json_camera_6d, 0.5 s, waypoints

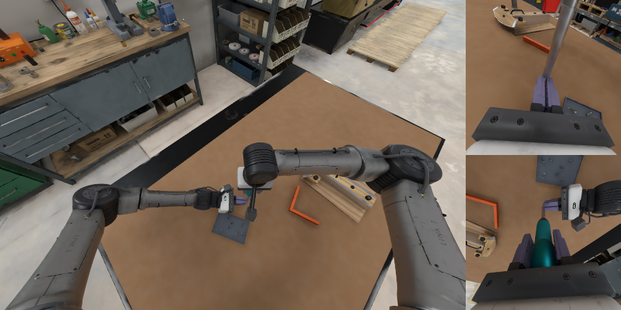R 61 104 506, 0 49 87, -100 0 0, 34. L 46 200 672, 96 13 23, 0 86 -50, 2. Base. Head 0 60. Camera 759, 0 -50 -87
{"right": {"position": [0.061, 0.104, 0.506], "rotation": [0.005, 0.870, -0.493, -1.000, 0.004, -0.003], "gripper": 0.034}, "left": {"position": [0.046, 0.200, 0.672], "rotation": [0.267, -0.487, -0.831, 0.002, 0.863, -0.505], "gripper": 0.002}, "base": [0.000, 0.000, 0.000], "head": [0.001, 1.046]}

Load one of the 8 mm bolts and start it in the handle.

{"right": {"position": [0.061, 0.104, 0.506], "rotation": [0.005, 0.869, -0.494, -1.000, 0.001, -0.007], "gripper": 0.000}, "left": {"position": [0.046, 0.200, 0.672], "rotation": [0.266, -0.488, -0.831, 0.003, 0.863, -0.505], "gripper": 0.012}, "base": [0.000, 0.000, 0.000], "head": [0.002, 1.046]}
